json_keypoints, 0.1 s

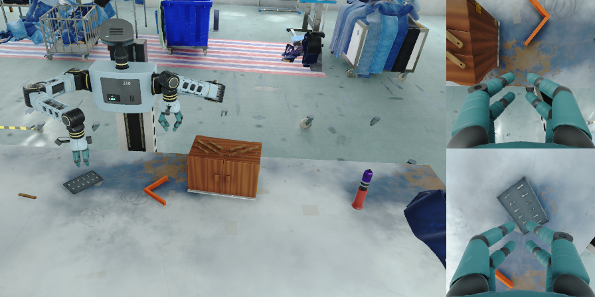R 522 -82 884, 0 0 -100, -96 -28 0, 16, tips 18 -16 131, 19 16 131, -19 16 131, -19 -16 131. L 403 291 1014, 0 0 -100, 0 -100 0, 17, tips 18 17 131, 19 -17 131, -19 -17 131, -19 17 131. Base. Camera 1778 507 1832, -83 1 -56, -1 100 5
{"right": {"points": [522.2, -82.7, 1003.9, 539.0, -77.3, 883.9, 504.3, -87.4, 884.0], "thumb": [18.3, -16.2, 130.8], "index": [18.6, 16.2, 131.1], "middle": [-18.6, 16.4, 131.3], "ring": [-18.6, -16.1, 130.8]}, "left": {"points": [402.6, 291.3, 1133.8, 402.8, 272.9, 1013.8, 402.7, 310.1, 1013.8], "thumb": [18.4, 16.9, 131.0], "index": [18.6, -16.5, 131.0], "middle": [-18.6, -17.1, 130.9], "ring": [-18.6, 16.5, 131.1]}, "base": [0.0, 0.0, 0.000]}

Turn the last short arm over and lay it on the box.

{"right": {"points": [547.5, -136.9, 989.4, 564.8, -133.7, 869.3, 529.0, -139.5, 869.5], "thumb": [18.3, -16.3, 130.8], "index": [18.6, 16.3, 131.1], "middle": [-18.6, 16.5, 131.3], "ring": [-18.6, -16.0, 130.8]}, "left": {"points": [402.6, 291.0, 1133.7, 402.7, 272.3, 1013.7, 402.6, 310.3, 1013.8], "thumb": [18.4, 17.8, 131.7], "index": [18.6, -16.8, 131.1], "middle": [-18.6, -17.8, 131.1], "ring": [-18.6, 16.6, 131.2]}, "base": [0.0, -0.1, 0.000]}
